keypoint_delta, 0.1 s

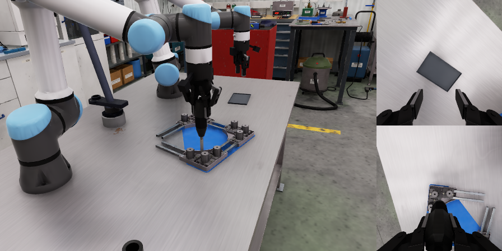R 26 332 801, 2 100 0, -83 1 55, 34. L 246 373 1381, 1 100 -1, 27 -1 -96, 60. Camera 1283, -2 43 90, 100 4 0

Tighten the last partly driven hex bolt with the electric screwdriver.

R499501499497500515504500488 L500500500
